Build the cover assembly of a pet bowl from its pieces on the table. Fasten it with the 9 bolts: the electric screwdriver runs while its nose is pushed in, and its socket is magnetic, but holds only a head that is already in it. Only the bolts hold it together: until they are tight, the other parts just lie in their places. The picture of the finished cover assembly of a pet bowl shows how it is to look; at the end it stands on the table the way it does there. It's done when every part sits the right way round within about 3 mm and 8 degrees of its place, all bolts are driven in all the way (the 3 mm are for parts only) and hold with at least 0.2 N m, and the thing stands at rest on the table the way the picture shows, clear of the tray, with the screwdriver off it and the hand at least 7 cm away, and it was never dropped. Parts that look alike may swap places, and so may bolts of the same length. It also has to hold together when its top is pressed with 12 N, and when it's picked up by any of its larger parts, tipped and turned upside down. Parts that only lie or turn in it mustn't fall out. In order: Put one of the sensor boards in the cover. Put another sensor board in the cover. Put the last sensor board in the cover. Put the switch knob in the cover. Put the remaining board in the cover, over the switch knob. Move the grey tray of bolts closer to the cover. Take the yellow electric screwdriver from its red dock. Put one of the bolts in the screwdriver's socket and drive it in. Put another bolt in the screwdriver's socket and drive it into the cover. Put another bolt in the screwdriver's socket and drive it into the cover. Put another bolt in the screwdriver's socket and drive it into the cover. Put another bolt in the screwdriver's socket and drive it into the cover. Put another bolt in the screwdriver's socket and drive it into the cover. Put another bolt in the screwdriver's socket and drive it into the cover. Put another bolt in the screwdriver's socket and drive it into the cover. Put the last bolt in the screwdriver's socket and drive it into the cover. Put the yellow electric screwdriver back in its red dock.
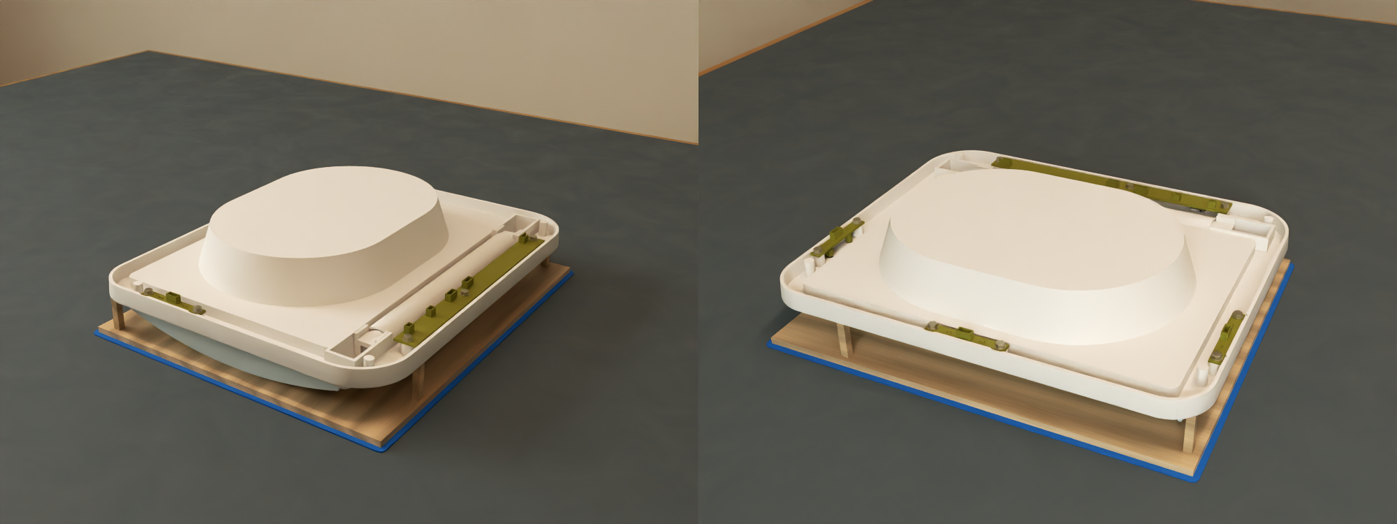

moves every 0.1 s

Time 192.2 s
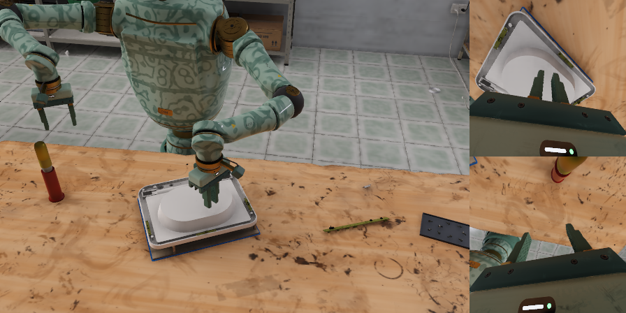C537 R368685537501600499405501468070e324618593 L487704472501600500434501425016e541653520

B497523511
B496530515
B495537518
B493543521
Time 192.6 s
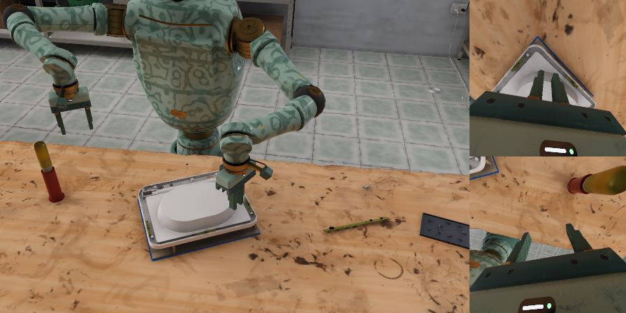C537 R385685530501600499407501464070e338618584 L507704470501600500437501422016e558653521

B493547524
B492551526
B492553526
B492554526
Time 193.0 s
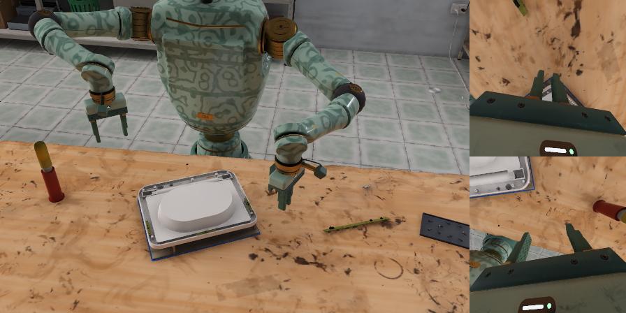C537 R415685521501600499410500457070e363618571 L541704470501600500443501418016e588653525

B492554526
B492552526
B492548524
B493543521
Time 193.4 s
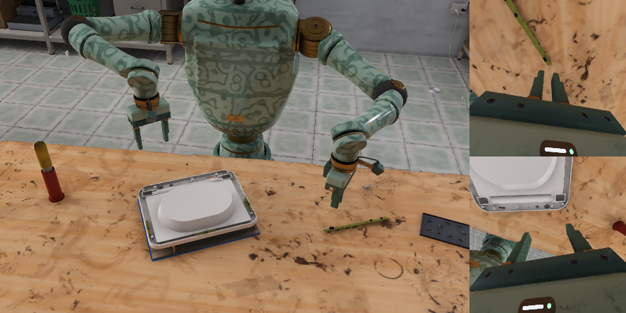C537 R443685514501600499413500450070e391618559 L572705472500600500449500414016e618653531

B495538519
B496531516
B497524512
B498516508
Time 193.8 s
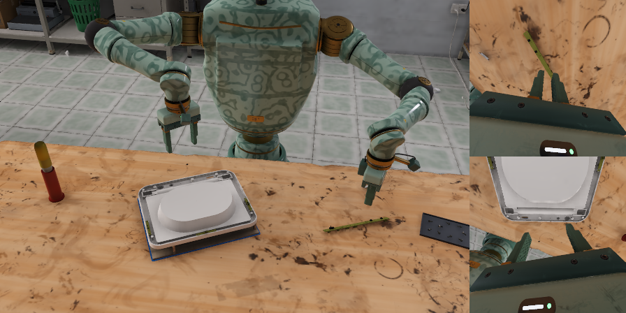C537 R466685510501600500416500446070e408618553 L597705475500600500454500411016e636653536

B499507503
hold
hold
hold
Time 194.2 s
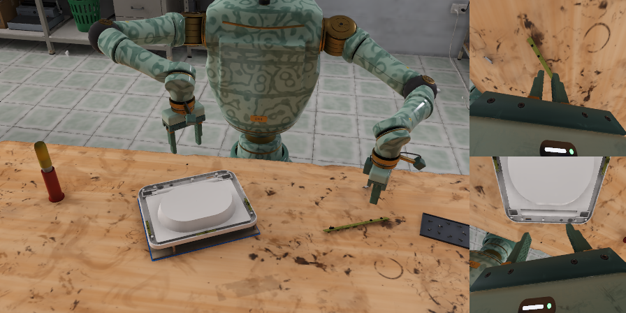C537 R468685510501600499416500445070e410618552 L599704476500600500455501411016e639653537

hold
hold
hold
hold
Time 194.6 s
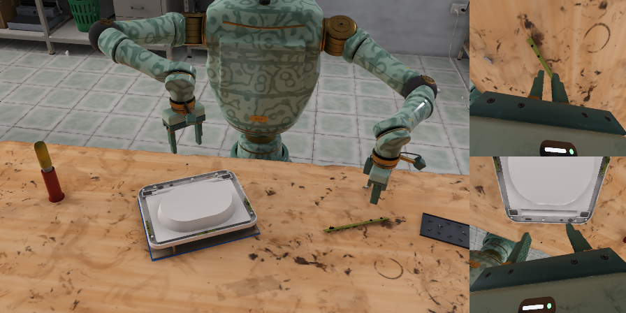C537 R468685510501600499416500445070e410618552 L599704476500600500455501411016e639653537

hold
hold
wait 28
L501500503500498500500
L503501510500494500500
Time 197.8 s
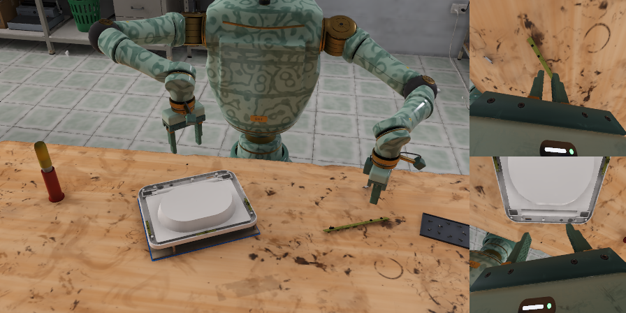C537 R468685510501600499416500445070e410618552 L599704476500600500456501410016e639653537

L506502520500488500506
L509504531500482500500
L512505540500477500500
L512506546500476500500
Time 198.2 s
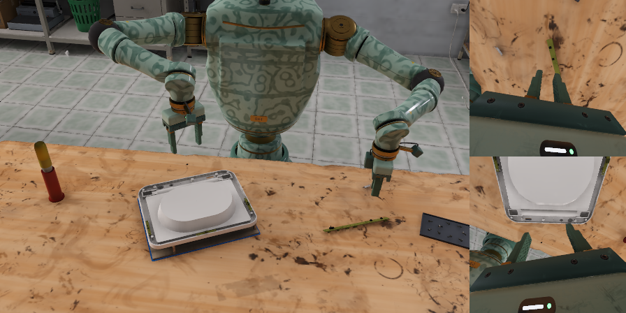C537 R468685510501600499416501445070e410618552 L603706489501600500480500402022e648651546

L512508548501476501500
L513512549501476501500
L512517546501477501500
L511522542501477500500
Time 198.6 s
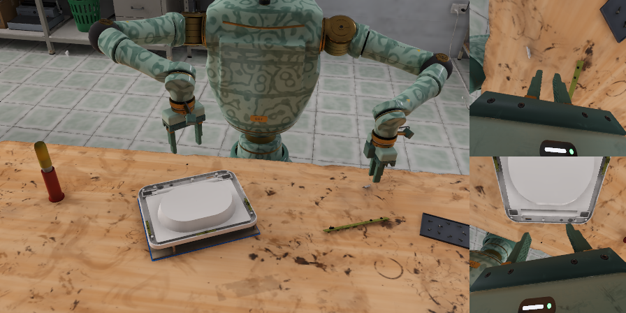C537 R468685510501600499416501445070e410618552 L609712509500600500516500401022e657645562

L510525535501479500500
L507526525501484501500
L503522516500490500500
L501515508500496500500
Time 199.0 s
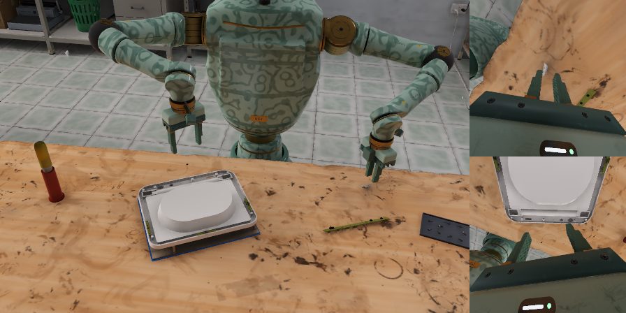C537 R468685510501600499416500445070e410618553 L611723520500600500540500408022e660643568

L500508503
L499503500
L500500500500500500500
hold
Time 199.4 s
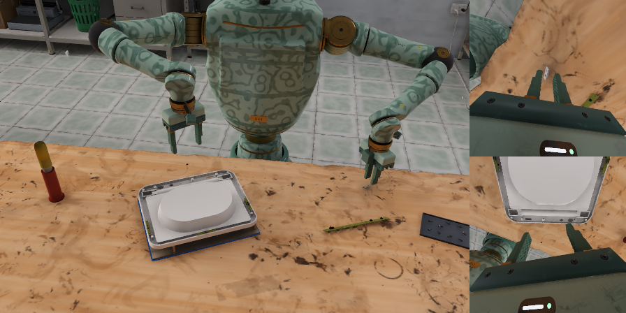C537 R468685510501600499416500445070e410618552 L611725521500600501541501409022e660644568

hold
hold
L500500500
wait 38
L499500500
L497503500
L495507499500499500500
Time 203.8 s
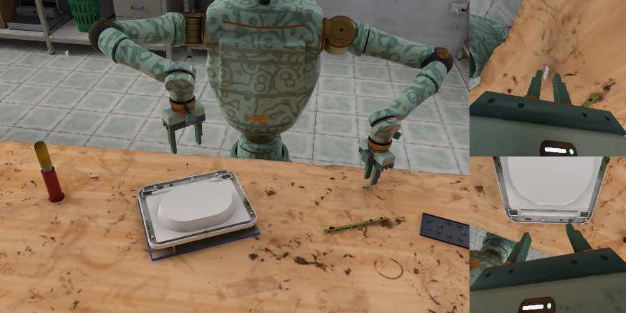C537 R468685510501600499416500445070e410618552 L611726521500600500541500409022e660645568

L496511499
L497512500500499500500
L498510500
L499506501
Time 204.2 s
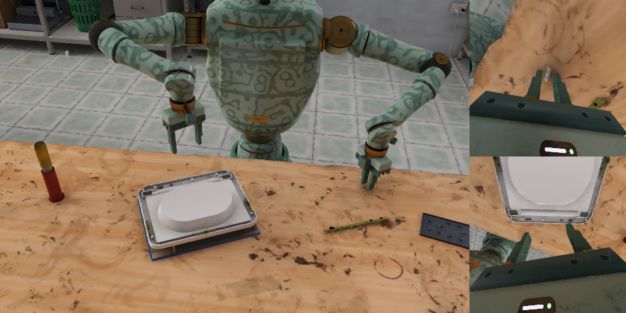C537 R468685510501600499416500445070e410618552 L609730520500600501542501409022e659648566

hold
hold
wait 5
L501500500
hold
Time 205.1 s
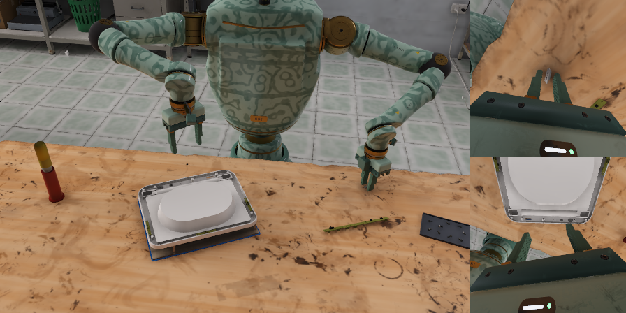C537 R468685510501600499416500445070e410618552 L610731521500600501542501409022e659648566

L500500500
hold
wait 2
L500501500
hold
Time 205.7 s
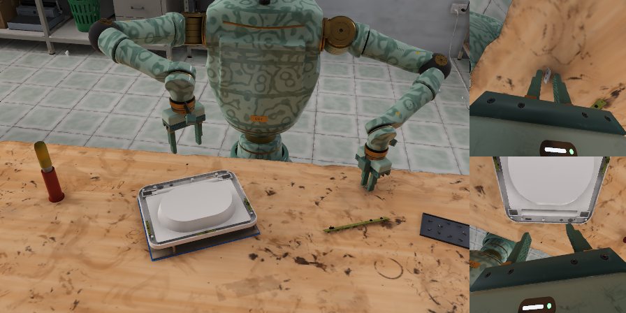C537 R468685510501600499416500445070e410618552 L610731520500600501542501409022e658648566

hold
L499501501
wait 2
L501501500
hold
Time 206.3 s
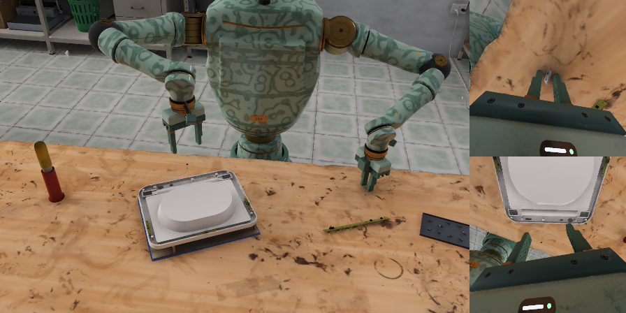C537 R468685510501600499416500445070e410618552 L609732520500600500542501409022e658649566

L500500501
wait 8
L501499500500500500497
hold
hold
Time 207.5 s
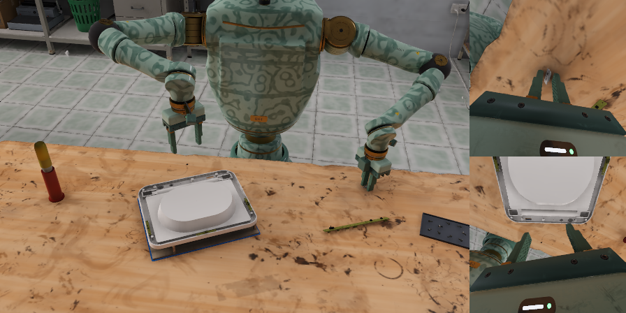C537 R468685510501600499416500445070e410618552 L610732521500600501542501409019e658648566

L500499501500500500497
hold
L500500500500500500497
L500500500
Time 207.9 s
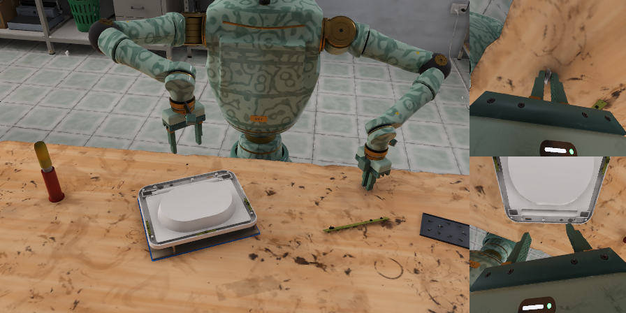C537 R468685510501600499416500445070e410618552 L610732521500600501542501409013e658648566

L500499500500500500497
hold
L500500501500500500497
L500500501
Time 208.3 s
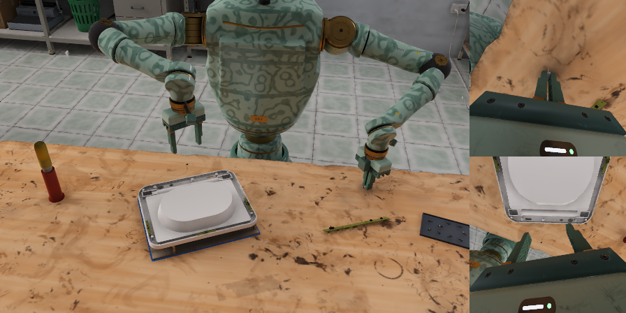C537 R468685510501600499416500445070e410618552 L610732520500600501542501409005e659648566

L500500501500499500497
hold
hold
L500500500500501500507
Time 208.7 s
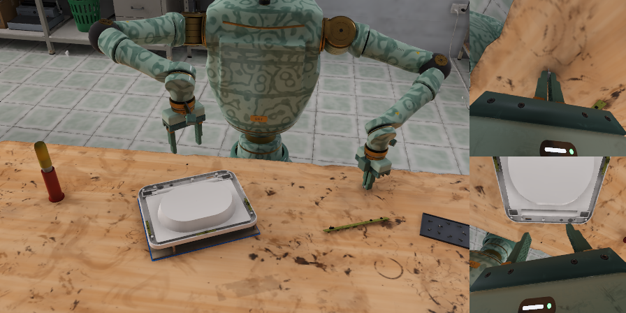C537 R468685510501600499416500445070e410618552 L610732521500600501543501410005e659648566

hold
hold
hold
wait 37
R501499500500498500500 L500498500
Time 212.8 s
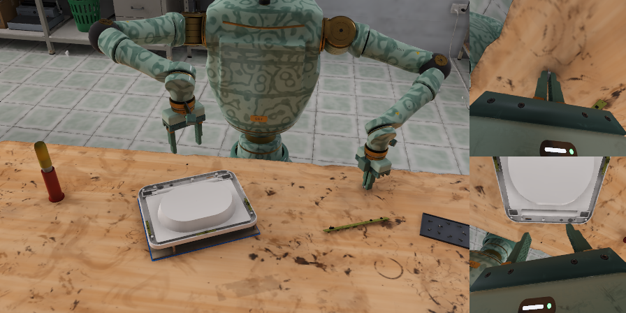C537 R468685510501600499416500445070e410618552 L610732521500600501542501409005e658648566

R502498501499494501500 L500495501
R503498501498489501500 L497489501500499501500
R505497501498481502500 L491482501501498505500
R507496501498475503500 L482476501504496511500
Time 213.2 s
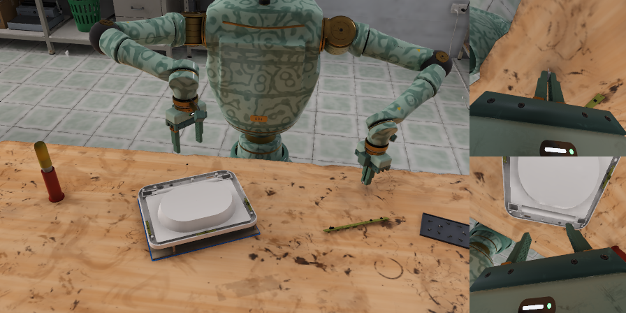C537 R470684510499600497431497428070e411618552 L607726521494600502544504410005e659646567

R509495502497472504500 L470473500506494517500
R510497502497471504494 L459472500508493521500
R510498502497470504500 L452472500509492524500
R510500502498471503494 L449474499509491524500
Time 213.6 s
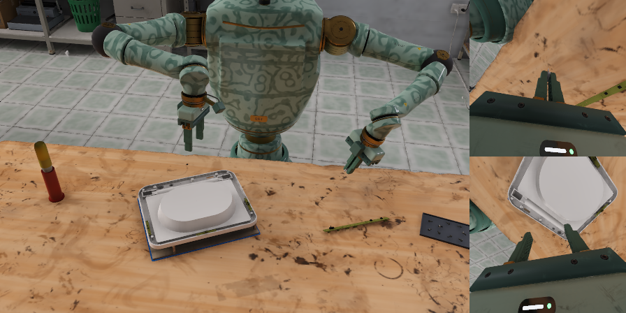C537 R474682511495599491470490405057e413619549 L589714521463592511549529418005e659645565

R510501502498471504500 L446477499509491523500
R511502503497471504494 L445480499510491523500
R511503502497471504500 L445483500510490523500
R511503502498471504494 L446484499510489522500
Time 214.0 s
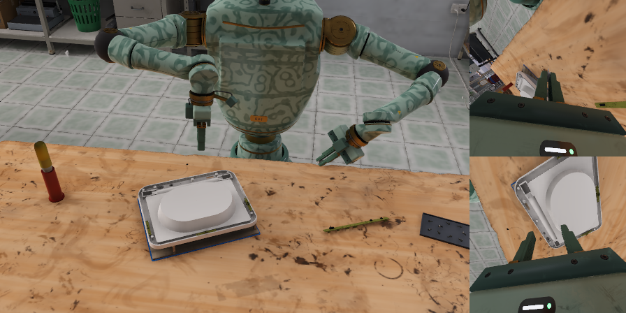C537 R478684511494599485515486402045e415622547 L565706520433573516545556431005e655651560

R512505503498471504500 L446484498512489522500
R513506503497471505497 L448484497513488523500
R513506503497470505500 L452485497513488522500
R513506503497471505500 L461486497511489519500e488520495
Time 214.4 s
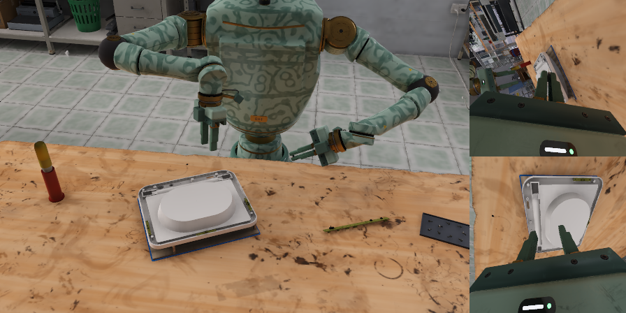C537 R484686512495598479558486419043e417627544 L544699519412545514533580450005e649662556

R513508504497471505500 L473490498508491514500
R514509503498471505500 L485494498505494509500
R514508503497471505500 L494497499503498504500
R514509503497471505500
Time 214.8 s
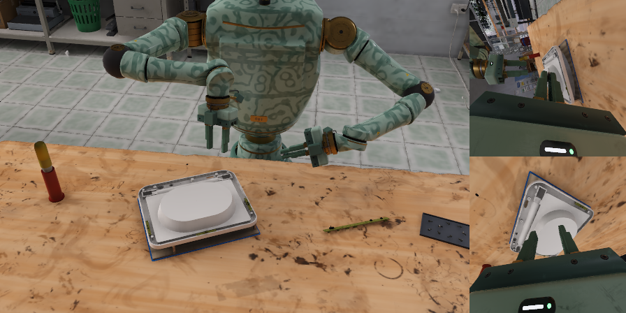C537 R490690513498596473588489453043e420632542 L538697518407534510527587458005e647667555

R514511503497471505500 L499500501
R515511503496471505500
R516511503496471505500 L500500501
R517512502496471506500
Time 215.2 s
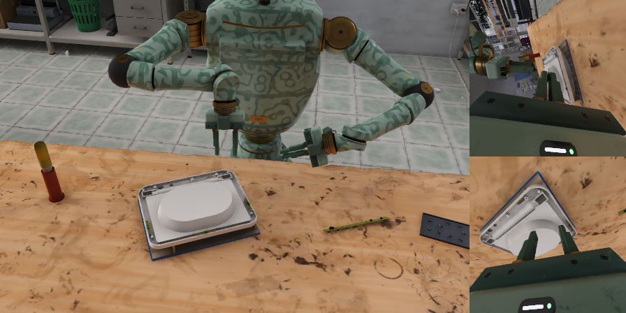C537 R497695514503595468600496497043e423639540 L538697518407534511527587458005e647667555

R516512502495471506500
R516512503495472506500
R517512503495472506500
R517513502494471506500
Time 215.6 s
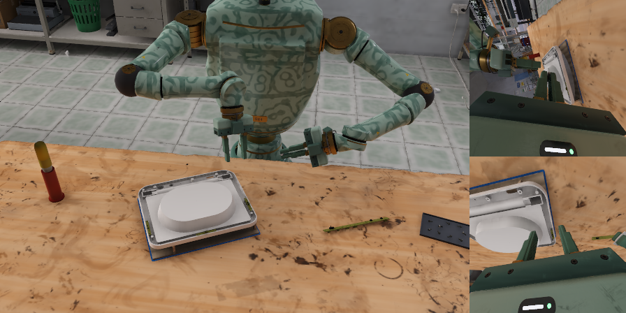C537 R505701515508593464592507539043e427646539 L538697518407534511527587458005e647667555

R518513502494471505500
R518512502494471505500
R518512502493472506500
R519512502492472506500
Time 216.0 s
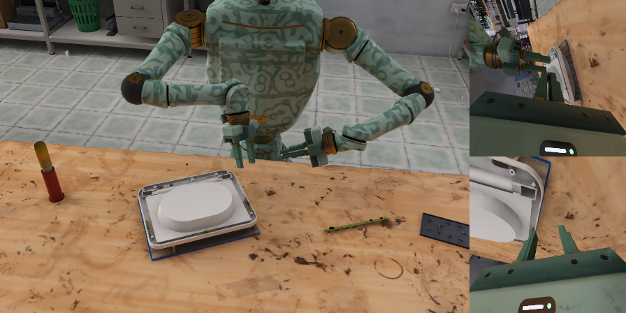C537 R512706515516591460569518570043e431652538 L538697518407534511527587458005e647667555

R519512502492472506500
R519511502492473506500
R519509501492476505500e508511500
R520506501494481503500
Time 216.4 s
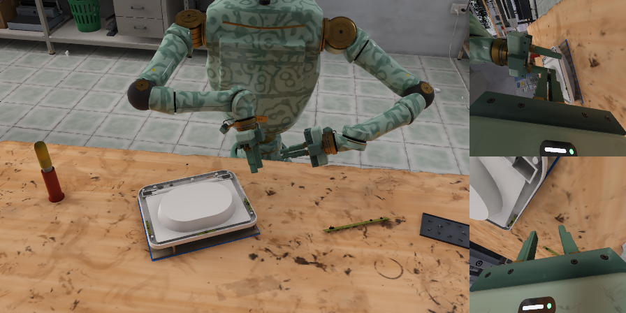C537 R522711516525587458531534589043e435657538 L538697518407534511527587458005e647667555

R520500499497488502500
R518497498498494501500
R514496499
R508497499
